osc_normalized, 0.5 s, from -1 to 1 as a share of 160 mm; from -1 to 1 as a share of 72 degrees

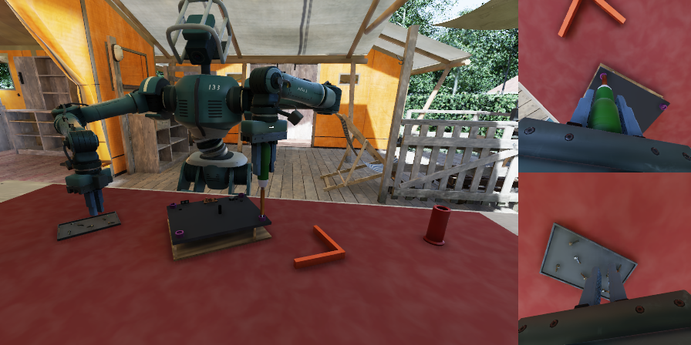R 471 -216 37, 1 0 -100, -100 9 -1, 13. L 489 293 199, 1 0 -100, 71 -70 1, 34. Base. Camera 1069 346 370, -95 -11 -30, -12 99 2

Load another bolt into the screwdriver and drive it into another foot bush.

[0.000, 0.000, 0.000, 0.000, 0.000, 0.000, 0.77, 0.000, 0.000, 0.000, 0.000, 0.000, 0.000, 1.00, 0.000, 0.000, 0.000]
